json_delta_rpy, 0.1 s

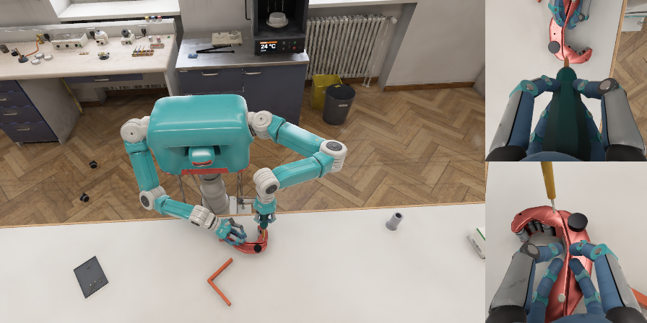R 402 165 819, 22 79 -57, 58 -57 -58, 16, tips 0 -15 123, 14 0 123, 0 15 123, -14 0 123. L 403 256 994, 2 -1 -100, -72 -69 0, 25, tips 0 20 122, 19 0 123, 0 -19 123, -20 0 123. Base. Camera 956 196 1930, -67 -1 -74, 2 100 -4

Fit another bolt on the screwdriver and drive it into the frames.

{"left": {"position": {"x": 0.2, "y": -0.3, "z": -2.8}, "grip": 0.08, "index": {"index_x": 0.0, "index_y": 0.0, "index_z": -1.0}, "ring": {"ring_x": 0.0, "ring_y": 0.0, "ring_z": -1.0}}}
